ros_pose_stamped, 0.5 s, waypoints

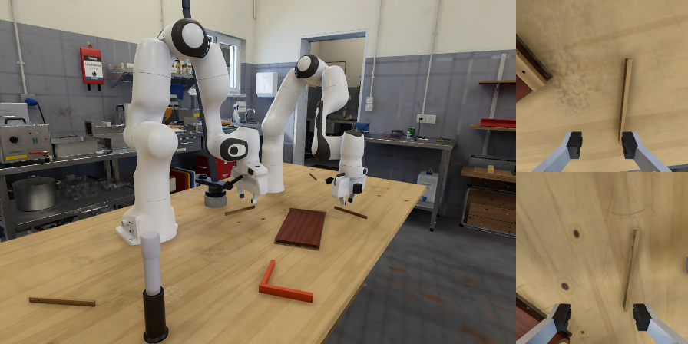R 191 -13 76, 0 0 -100, -97 24 0, 68. L 510 247 65, 0 0 -100, 21 98 0, 43. Camera 904 -931 464, -57 79 -23, 81 59 2
right_pose: {position: {x: 0.1909, y: -0.0127, z: 0.0758}, orientation: {x: -0.614, y: 0.789, z: 0.000, w: 0.001}}
right_gripper: {position: 0.0677}
left_pose: {position: {x: 0.5105, y: 0.2471, z: 0.0650}, orientation: {x: -0.103, y: -0.995, z: 0.000, w: 0.001}}
left_gripper: {position: 0.0433}

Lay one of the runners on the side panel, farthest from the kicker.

left_pose: {position: {x: 0.5148, y: 0.2714, z: 0.0272}, orientation: {x: -0.102, y: -0.995, z: 0.000, w: 0.000}}
left_gripper: {position: 0.0302}
